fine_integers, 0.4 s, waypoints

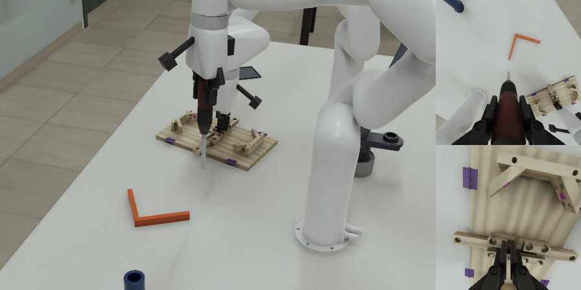R 387 -40 62, 0 -2 -100, 12 99 -2, 5. L 351 333 335, 2 3 -100, 70 -71 0, 34. Camera 65 1464 896, 19 -84 -51, -97 -24 4
38680,-3952,6243,-1876,-31326,299,502,35100,33336,33490,-28941,-11814,-491,3382

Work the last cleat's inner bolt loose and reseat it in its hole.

38698,-3887,6447,-12,-31327,326,7,35093,33336,33601,-28948,-11815,-487,0
